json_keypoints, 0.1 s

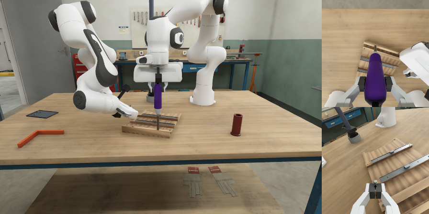R 454 -123 870, -76 53 -39, 63 74 -22, 2. L 557 24 989, 0 -1 -100, 0 -100 1, 33. Camera 1343 6 1186, -94 4 -33, 4 100 0
{"right": {"points": [544.4, -186.0, 916.9, 446.9, -130.8, 872.5, 460.6, -114.8, 867.7]}, "left": {"points": [556.8, 24.4, 1108.5, 557.0, -3.0, 988.7, 556.9, 50.2, 988.3]}}

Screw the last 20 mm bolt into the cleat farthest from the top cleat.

{"right": {"points": [545.7, -177.6, 914.9, 447.9, -119.8, 874.8, 461.1, -105.4, 868.7]}, "left": {"points": [556.3, 25.2, 1104.6, 556.5, 14.3, 984.7, 556.5, 34.4, 984.5]}}
